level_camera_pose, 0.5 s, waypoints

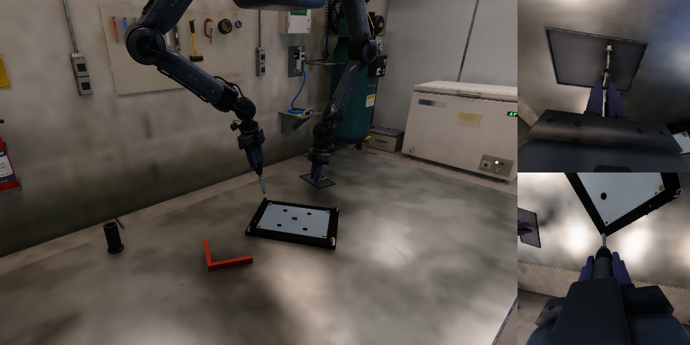R -12 419 1048, 19 98 9, -59 19 -79, 32. L 249 573 1249, -11 99 -4, 42 1 -91, 11. Base. Camera 608, 0 40 92, 100 1 0
R497605512519598509441519421032 L562643562489599496542501409011 B500500500

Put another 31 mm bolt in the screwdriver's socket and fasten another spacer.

R497606512519598509441519421022 L562647562489599496542501409011
